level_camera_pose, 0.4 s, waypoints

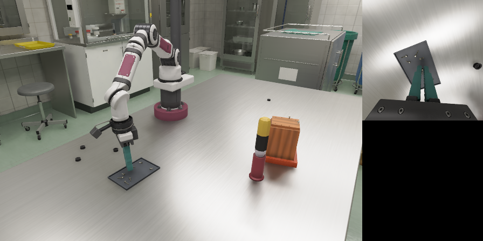R -173 500 706, 5 100 2, -41 0 91, 6. Camera 530, 0 43 90, 100 0 0
R457625427505600502459500591006

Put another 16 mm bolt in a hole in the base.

R492611430474595480439500580000
